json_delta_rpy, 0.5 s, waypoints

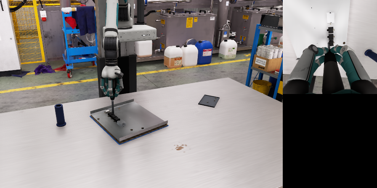R 573 -227 138, 9 -5 -100, -69 -72 -3, 22, tips 0 -20 146, 18 -8 146, 12 13 146, -9 17 145, -19 -3 145. Base. Camera 1704 -528 650, -85 35 -40, 38 93 0

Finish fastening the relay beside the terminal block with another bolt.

{"arm": {"position": {"x": -3.3, "y": 1.4, "z": -14.4}, "rotation": {"roll": 0.4, "pitch": 0.4, "yaw": -0.1}, "grip": 0.04, "thumb": {"thumb_x": 0.0, "thumb_y": 12.0, "thumb_z": -6.0}, "index": {"index_x": -16.0, "index_y": 6.9, "index_z": -9.0}, "middle": {"middle_x": -11.9, "middle_y": -12.9, "middle_z": -9.1}, "ring": {"ring_x": 7.0, "ring_y": -14.0, "ring_z": -8.0}, "little": {"little_x": 16.0, "little_y": 1.0, "little_z": -7.0}}, "base": {"forward": 0.0, "left": -0.1, "turn_left": 0.0}}
